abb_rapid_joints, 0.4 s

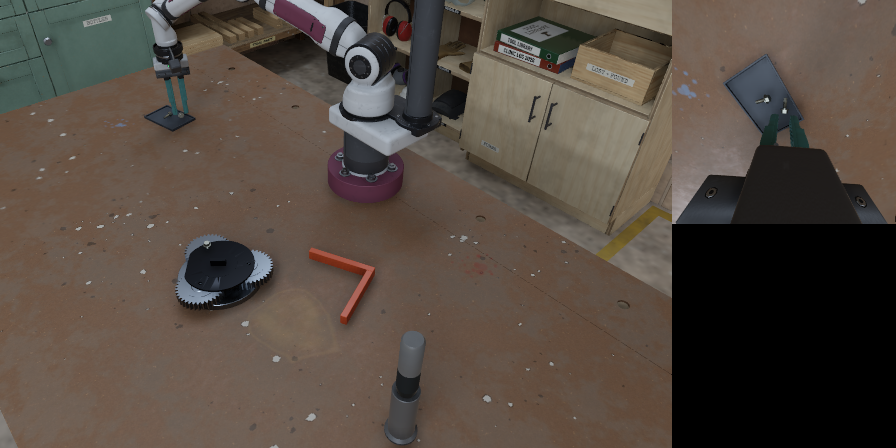R joints 70 64 56 -19 70 24, 181 -509 35, 0 0 -100, -92 40 0, 16. Camera 737 746 758, -50 -57 -65, -75 66 0
MoveAbsJ [70.4,64.1,56.1,-19.3,70.0,24.0], vmax, fine, tool0;
g_MoveTo 16.0;

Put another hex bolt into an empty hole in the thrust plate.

MoveAbsJ [70.4,65.7,55.7,-18.8,68.7,24.8], vmax, fine, tool0;
